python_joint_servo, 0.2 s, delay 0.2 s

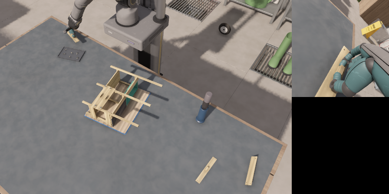R joints -2 51 -44 126 -24 7 106, 263 -304 35, 1 2 -100, -33 -94 -2, 6, tips 14 27 90, 15 53 91, 5 38 53. Torso joints 570. Base. Camera 1060 824 1138, -49 -33 -81, -57 82 1
arm.servo_j([-0.033, 0.897, -0.764, 2.205, -0.421, 0.118, 1.846])
arm.gripper.move(0.006)
arm.move_thumb(0.014, 0.027, 0.090)
arm.move_index(0.015, 0.053, 0.091)
arm.move_middle(0.005, 0.038, 0.053)
torso.move(0.570)
base.move(0.000, 0.000, 0.000)

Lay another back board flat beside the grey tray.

arm.servo_j([0.013, 0.934, -0.764, 2.201, -0.438, 0.044, 1.823])
arm.gripper.move(0.000)
arm.move_thumb(0.015, 0.031, 0.088)
arm.move_index(0.016, 0.049, 0.089)
